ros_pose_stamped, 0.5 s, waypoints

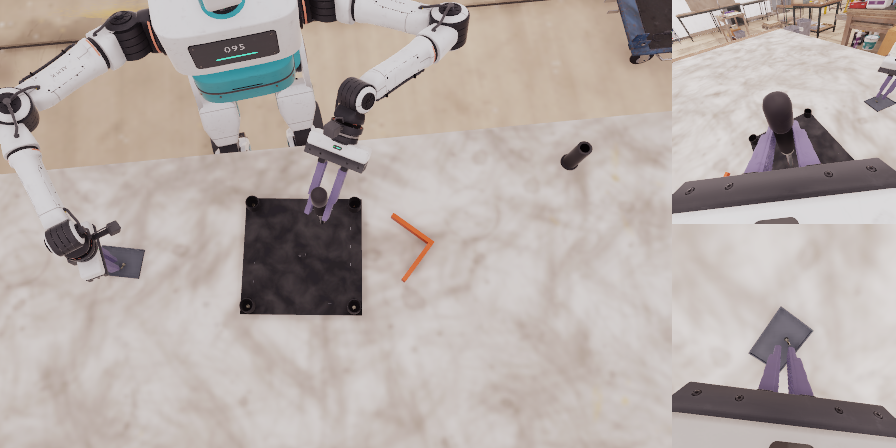R 523 -431 36, 2 -3 -100, 99 15 1, 12. L 571 107 273, 67 -47 -57, -58 -82 0, 29. Base. Camera 903 79 1375, -26 5 -96, 22 98 -1
right_pose: {position: {x: 0.5234, y: -0.4313, z: 0.0361}, orientation: {x: 0.651, y: 0.759, z: -0.006, w: 0.016}}
right_gripper: {position: 0.0121}
left_pose: {position: {x: 0.5709, y: 0.1072, z: 0.2727}, orientation: {x: 0.846, y: -0.267, z: 0.439, w: 0.140}}
left_gripper: {position: 0.0291}
base: {forward: 0.0000, left: 0.0000, turn_left: 0.000}

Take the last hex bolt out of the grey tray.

right_pose: {position: {x: 0.5313, y: -0.4235, z: 0.0262}, orientation: {x: 0.430, y: 0.899, z: -0.033, w: 0.069}}
left_pose: {position: {x: 0.5704, y: 0.1072, z: 0.2737}, orientation: {x: 0.846, y: -0.268, z: 0.440, w: 0.140}}
left_gripper: {position: 0.0000}
base: {forward: 0.0002, left: 0.0000, turn_left: 0.000}
